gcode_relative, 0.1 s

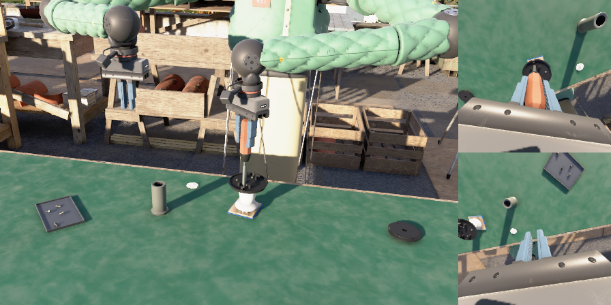R 705 -322 282, 0 0 -100, 1 -100 0, 12. L 736 1 226, 0 0 -100, -64 -77 0, 29. Base. Camera 1753 144 668, -89 -16 -42, -19 98 3

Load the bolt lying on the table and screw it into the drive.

T2 G91 G1 X0.0 Y0.0 Z0.0 A0.0 B0.0 C0.0 S0.0
